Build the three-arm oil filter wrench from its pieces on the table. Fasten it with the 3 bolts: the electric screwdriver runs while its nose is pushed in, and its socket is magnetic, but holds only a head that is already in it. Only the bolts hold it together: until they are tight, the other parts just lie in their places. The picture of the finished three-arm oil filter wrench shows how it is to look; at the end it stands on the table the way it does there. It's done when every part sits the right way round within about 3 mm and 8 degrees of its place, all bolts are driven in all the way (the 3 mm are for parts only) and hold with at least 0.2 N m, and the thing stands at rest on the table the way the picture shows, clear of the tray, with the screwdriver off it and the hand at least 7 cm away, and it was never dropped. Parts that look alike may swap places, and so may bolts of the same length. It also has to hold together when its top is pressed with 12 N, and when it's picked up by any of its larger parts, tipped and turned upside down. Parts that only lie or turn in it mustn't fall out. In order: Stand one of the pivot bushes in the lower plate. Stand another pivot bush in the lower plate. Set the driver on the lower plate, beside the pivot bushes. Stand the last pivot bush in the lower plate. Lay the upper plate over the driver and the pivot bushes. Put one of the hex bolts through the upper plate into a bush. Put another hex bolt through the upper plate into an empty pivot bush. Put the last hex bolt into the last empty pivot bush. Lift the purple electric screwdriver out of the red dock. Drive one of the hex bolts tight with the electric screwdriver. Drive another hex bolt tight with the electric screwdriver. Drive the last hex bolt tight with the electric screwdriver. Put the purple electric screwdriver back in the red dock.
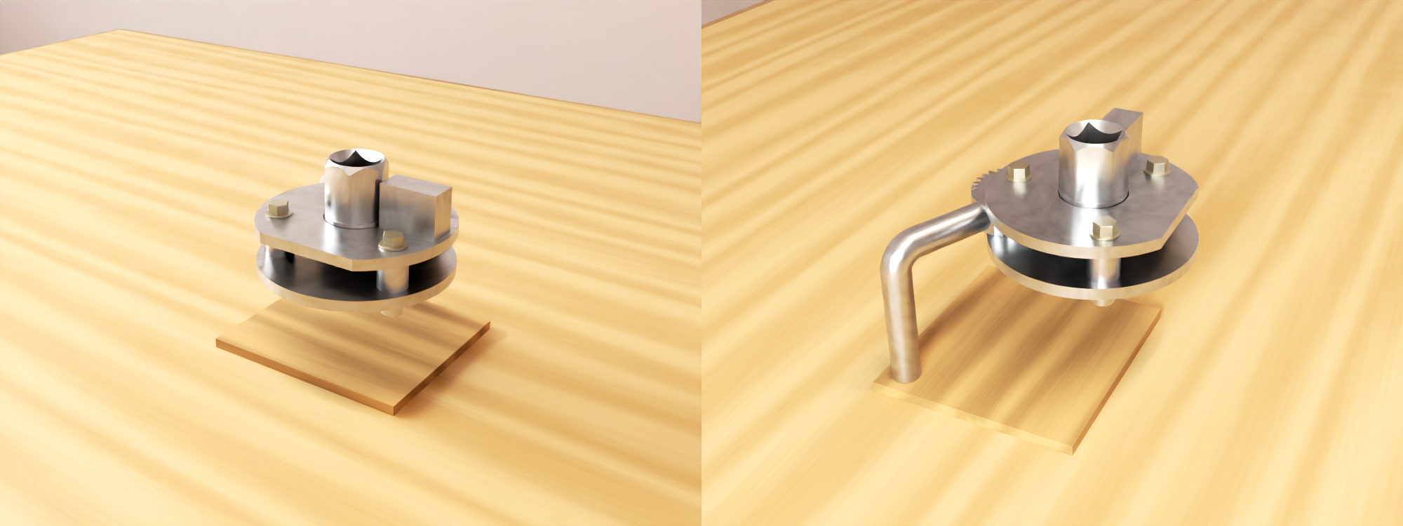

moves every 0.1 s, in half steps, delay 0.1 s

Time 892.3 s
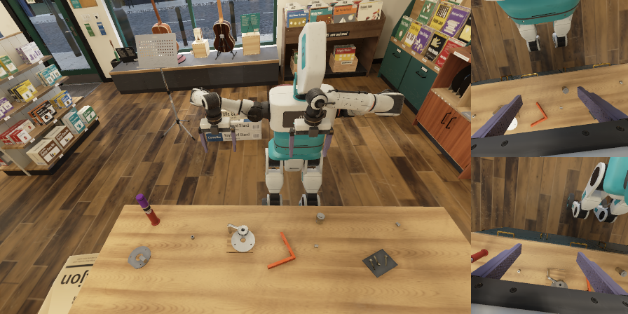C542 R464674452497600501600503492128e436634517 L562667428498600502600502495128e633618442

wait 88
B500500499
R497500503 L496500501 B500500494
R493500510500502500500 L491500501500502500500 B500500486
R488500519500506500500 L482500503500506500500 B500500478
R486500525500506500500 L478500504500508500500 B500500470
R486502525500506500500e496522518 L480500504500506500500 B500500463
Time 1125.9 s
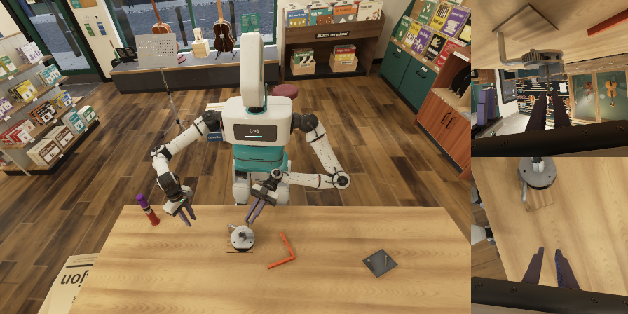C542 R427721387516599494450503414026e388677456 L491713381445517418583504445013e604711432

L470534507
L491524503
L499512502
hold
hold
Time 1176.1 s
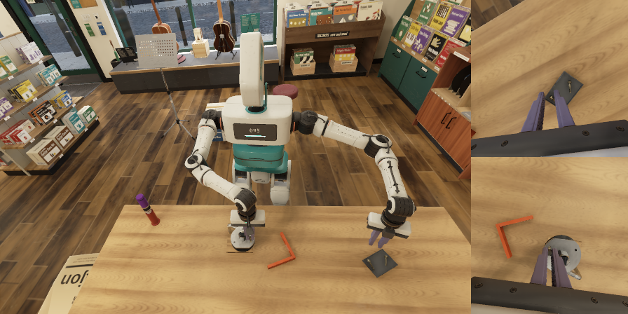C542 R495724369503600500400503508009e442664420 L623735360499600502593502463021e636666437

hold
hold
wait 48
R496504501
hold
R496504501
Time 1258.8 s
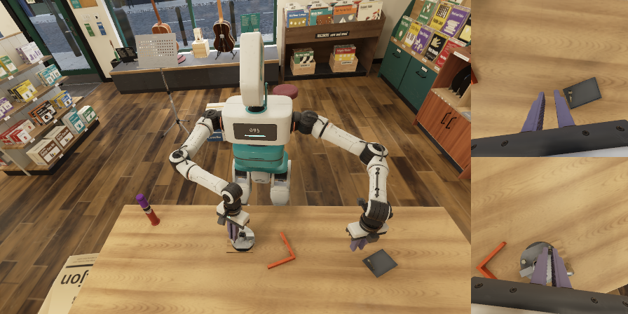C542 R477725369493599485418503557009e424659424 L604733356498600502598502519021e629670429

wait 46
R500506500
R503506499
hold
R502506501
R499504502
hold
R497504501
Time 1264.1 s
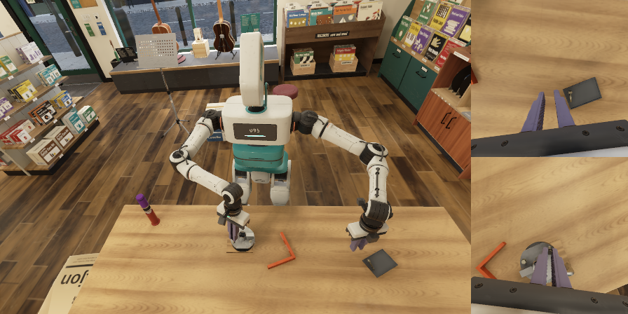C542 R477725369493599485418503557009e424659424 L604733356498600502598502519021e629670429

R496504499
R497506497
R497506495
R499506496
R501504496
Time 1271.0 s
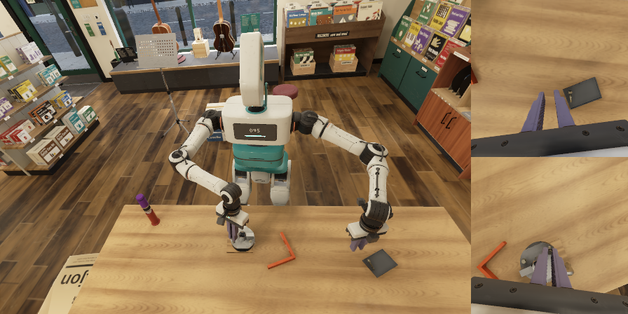C542 R477725369494599486418504557009e424660424 L604733356498600502598502519021e629670429

R500504500
R500506500
hold
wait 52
R501504498
hold
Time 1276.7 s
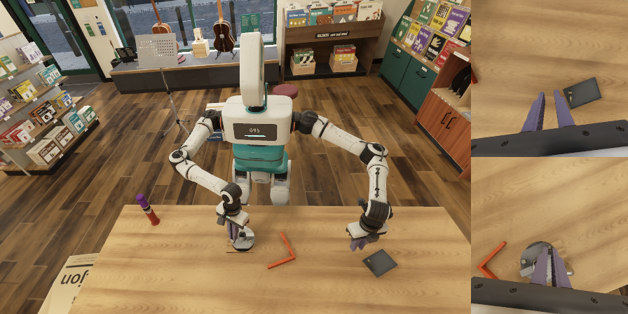C542 R477725369494599486418503557009e424659424 L604733356498600502598502519021e629670429

R503504497
R501506498
hold
R497506501
hold
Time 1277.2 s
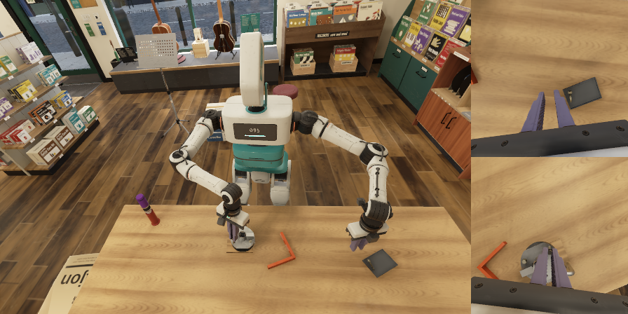C542 R478725368494599485418504557009e424659424 L604733356498600502598502519021e629670429

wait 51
R499504502
hold
R501504503
hold
hold
R500504500
hold
hold
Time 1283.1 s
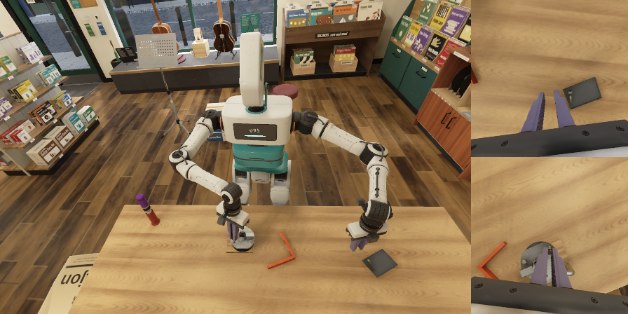C542 R477725369494599485418504557009e424659424 L604733356498600502598502519021e629670429

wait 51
R501504503
R503504505
R501504504
R497504503
R494504500
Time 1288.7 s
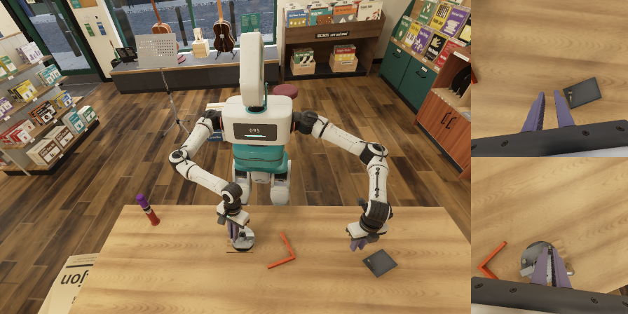C542 R478725369494599485418504557009e423660424 L604733356498600502598502519021e629670429

R494504498
R495506494
R498506493
R502506494
R505506497
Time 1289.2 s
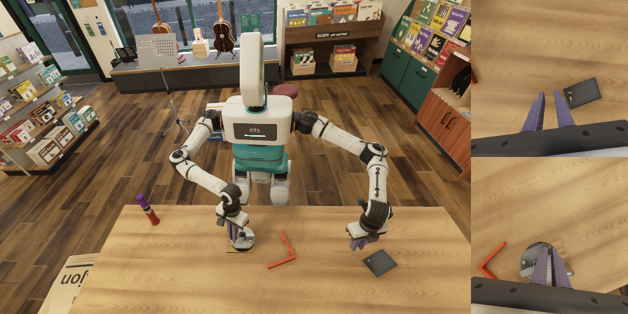C542 R477725368494599486418503557009e424660424 L604733356498600502598502519021e629670429

R506506500
R505506504
R503506505
R501504504
R499506504
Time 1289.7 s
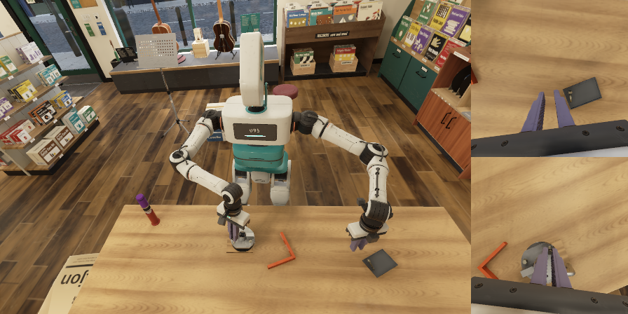C542 R478725368494599485418504557009e424659424 L604733356498600502598502519021e629670429

R498506499
hold
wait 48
R500502500
R500498500500500500500
R499496502501500498500
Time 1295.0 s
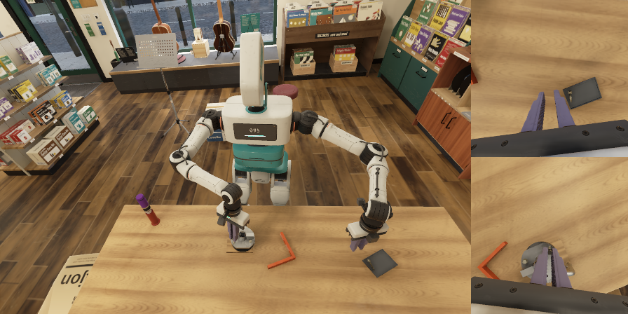C542 R478725368494599485418504557009e424659424 L604733356498600502598502519021e629670429

R497496503499500496500
R497500501
R500506500
R500506500
R499504502
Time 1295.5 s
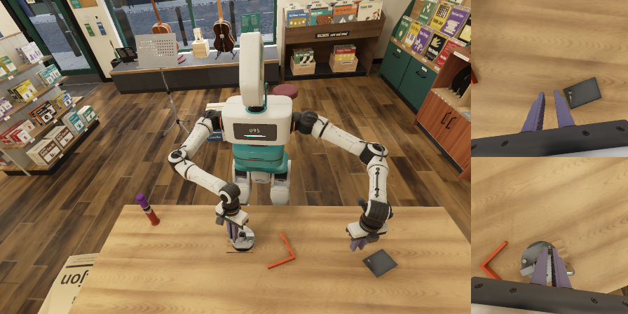C542 R478725369496599485418505557009e423660424 L604733356498600502598502519021e629670429

hold
hold
R500504500
hold
hold
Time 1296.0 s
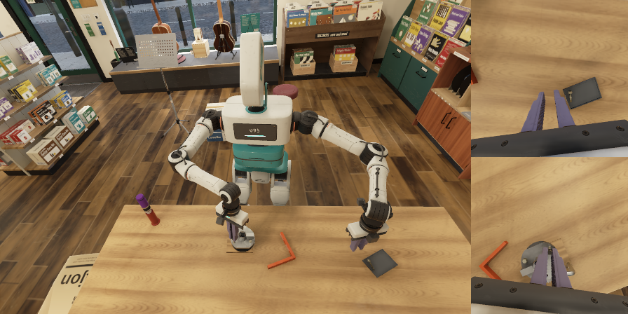C542 R478725369496599485418506557009e423660424 L604733356498600502598502519021e629670429

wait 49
R497502501
R496502501
R496504501
hold
R500504500
hold
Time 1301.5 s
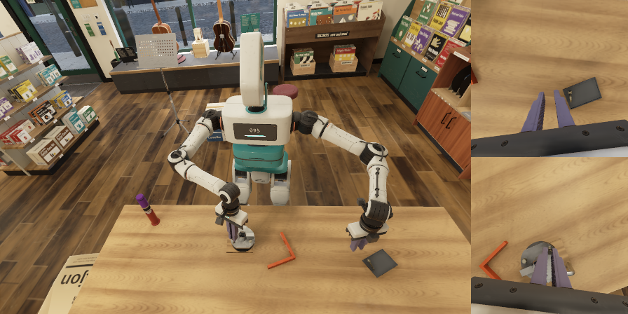C542 R477725369497599485418506557009e422660425 L604733356498600502598502519021e629670429

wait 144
R500502500
R499498502
R499494502504500499500
R500492500509500497500
R502494501513500493500
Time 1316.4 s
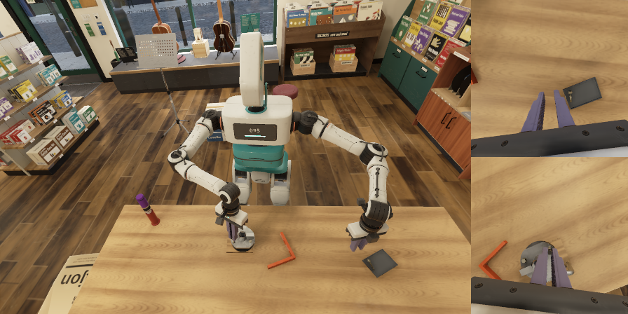C542 R477724369496599486418505557009e423660424 L604733356498600502598502519021e629670429

R504498501511500493500
R502498501508500494500
R502498501505500497500
R500500500503500499500
R500500500
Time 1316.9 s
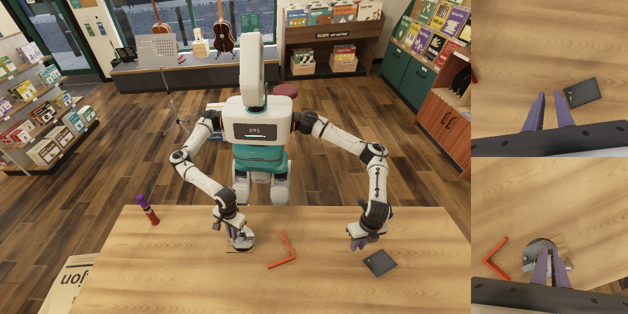C542 R478723369501600496418504557009e425660424 L604733356498600502598502519021e629670429

hold
hold
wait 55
R500504500
R500508500
R500508500
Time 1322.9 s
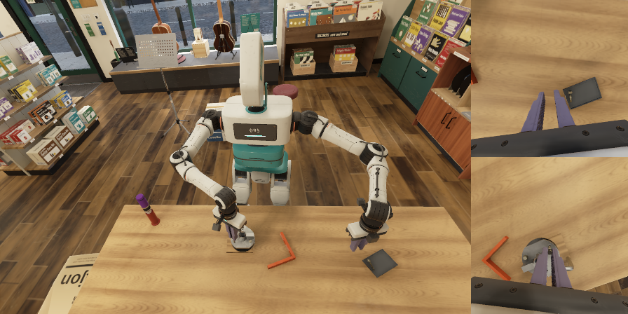C542 R478724369502600496418504557009e425660424 L604733356498600502598502519021e629670429

R500506500
R500506500
R500506500
hold
hold
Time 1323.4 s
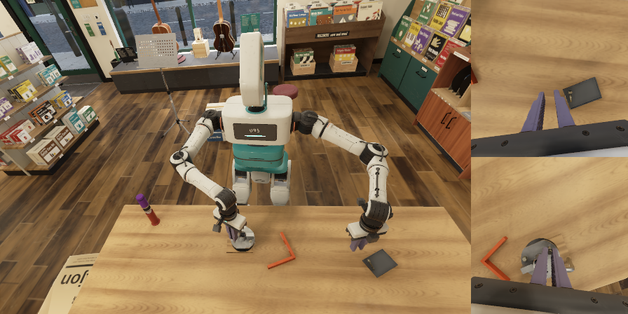C542 R478726369502600496418504557009e425661424 L604733356498600502598502519021e629670429

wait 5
R500502500
R501508498
R501512498
R501512498
R500512500
R500512500
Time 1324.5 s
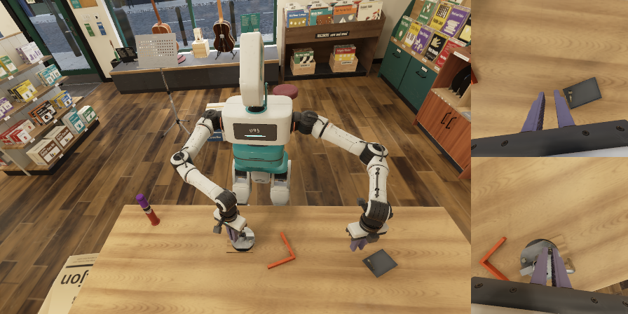C542 R478728369502600496418504557009e425662424 L604733356498600502598502519021e629670429

R500510500
R500510500
R500512500
R500512500
R500510500
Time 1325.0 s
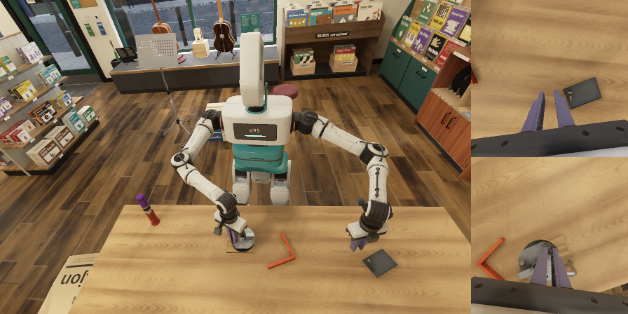C542 R478731369502600496418504557009e425664424 L604733356498600502598502519021e629670429

R500506500
R500504500
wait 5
R500504500500500500515
R500504500500500500507
hold
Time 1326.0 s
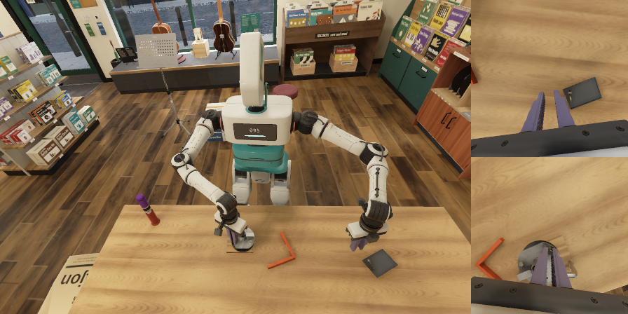C542 R478732369502600496418504557020e425664424 L604733356498600502598502519021e629670429

hold
hold
hold
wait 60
R500496500 L503502499
R496478501 L520514496
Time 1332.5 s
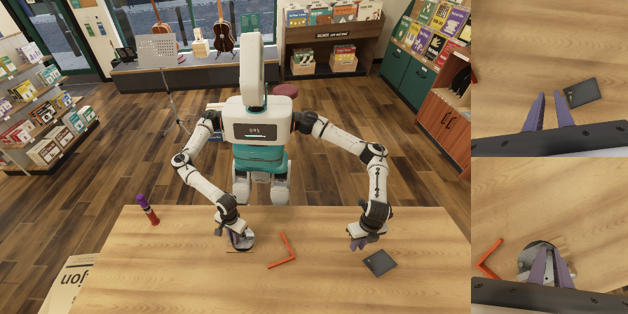C542 R478732369502600496418504557016e425664424 L604733356498600502598502519021e629670429

R490458505500502500503 L542526492
R469454519500504500500 L564540489
R445460535501506498508 L574550486
R425470545503512499500 L558556489e499508502
R416480553502514501505e420486546 L533556494
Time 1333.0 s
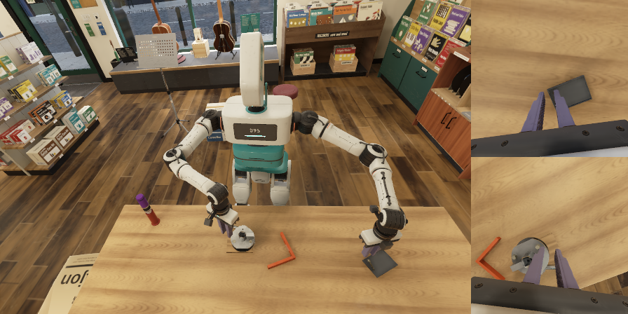C542 R469722374502600495421505561024e417660427 L619744353497600502598502520021e629672429

R413490556502516501500 L513538498e497510501
R411498556503516499505 L502518501
R411502556504516499500e430498564 L498508499
R414502553504516501505
R416506553504516501500
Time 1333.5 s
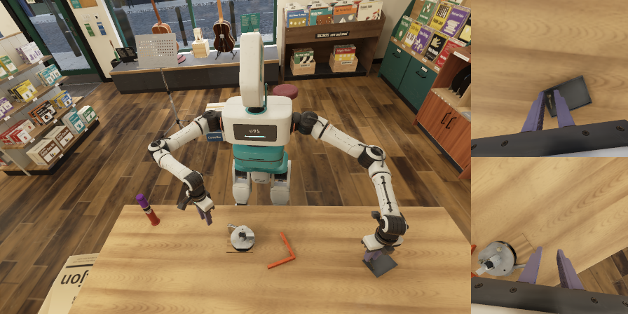C542 R442720391501600496432504573039e391659447 L621751353498600502598502519021e629674429

R418508554502516501505
R416508553502516501500
R417508551502516501505
R417508551502516501500
R417508551502516501505
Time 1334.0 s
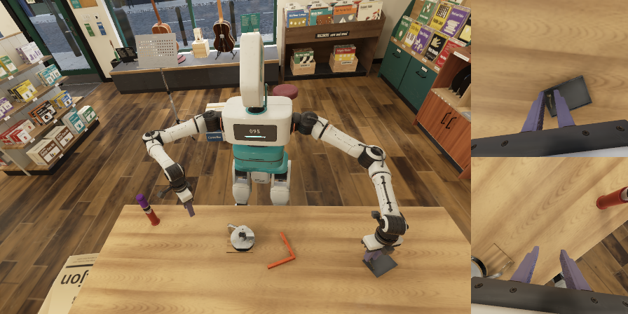C542 R422722404501600496443504582049e380660465 L621751353498600502598502519021e629674429

R417508551503516499500
R415508551503516499503e482490578
R415508549502514501500
R418506546501510503500
R434506536502506501500
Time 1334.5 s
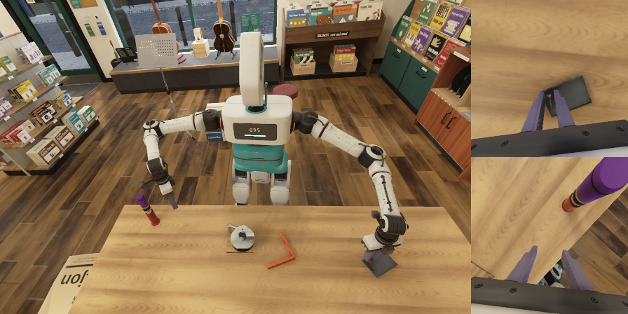C542 R396725419501600497456503590057e373658491 L621751353498600502598502519021e629673429

R452504527
R474502515
R492498504
hold
R501500498
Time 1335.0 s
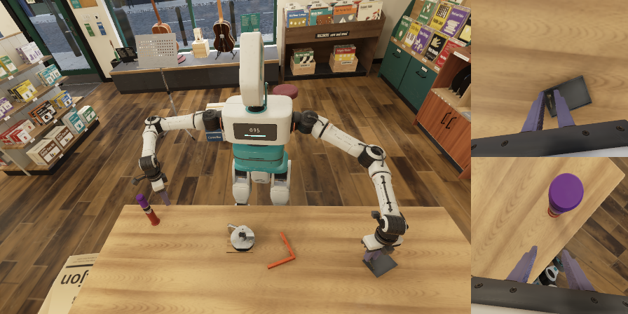C542 R389725423501600498457502590057e373658496 L621751353498600502598502519021e629673429

hold
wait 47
L500502500
L500510500
L499518497500498500500
L499520497
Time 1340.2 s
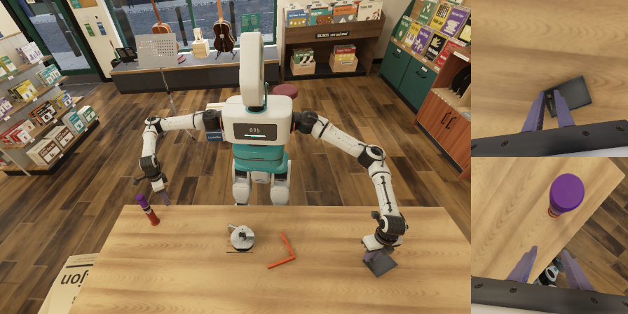C542 R389725423501600498457502590057e373658496 L621752353498600502598502519021e628674429

L500516500
L502510501
L500504500
hold
L500500500500500500479
hold
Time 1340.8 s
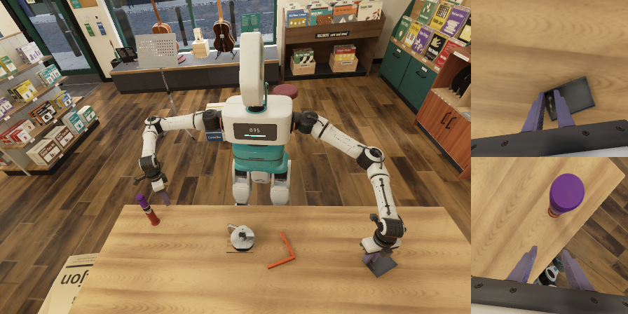C542 R389725423501600498457502590057e373658496 L621755353498600502598502520021e628675428

hold
hold
hold
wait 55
L497492501
L496472501
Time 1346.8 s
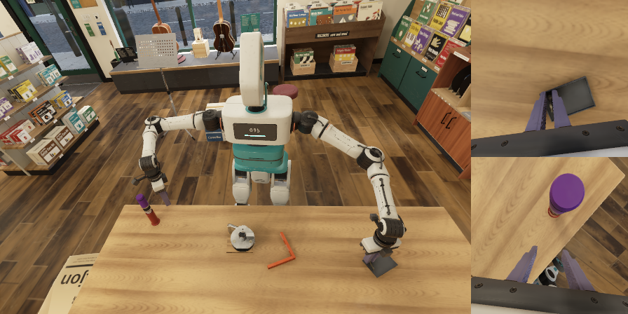C542 R389725423501600498457502590057e373658496 L621755353498600502598502520013e628675429

L484452503499498502500
L457444511499494508500
L432446516501486515500
L413452517504478522500
L402460517505472531500
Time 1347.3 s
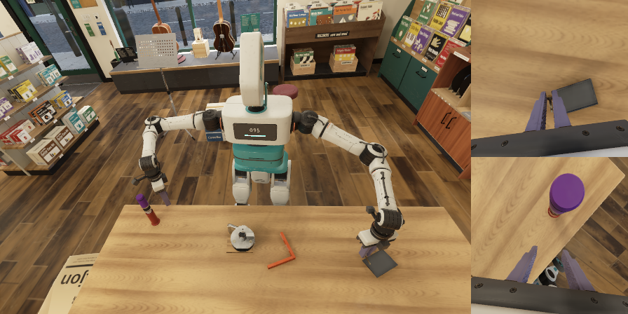C542 R389725423501600498457502590057e373658496 L610742355490599501596509528013e631672431

L402468519506470535500
L401470521508468536500
L399472522511468537500
L397472522513470538500e509500511
L396472524514470536500
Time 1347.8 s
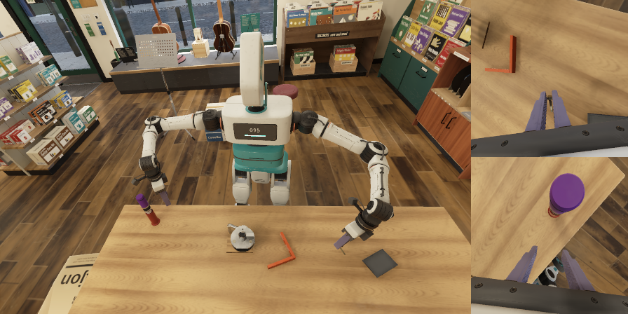C542 R389725423501600498457502590057e373658496 L585734361462592500578532553013e632673434

L396470524516470536500
L397472522518472537500
L395472519520474538500
L394472517522474536500
L394476517524476537500
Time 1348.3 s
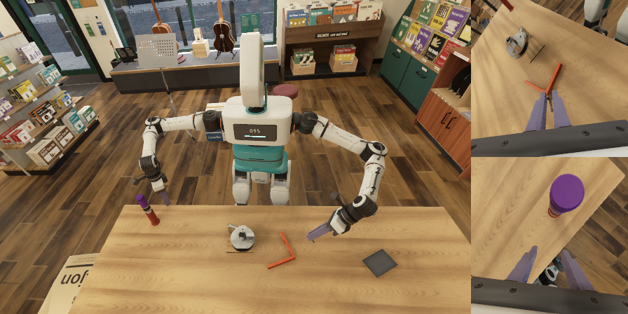C542 R389725423501600498457502590057e373658496 L557727368433574499546543577013e633675436

L396476517524478537500
L398476516524480537500
L400478517526482536500
L402480519528484536500e478534491
L402480517528486536500
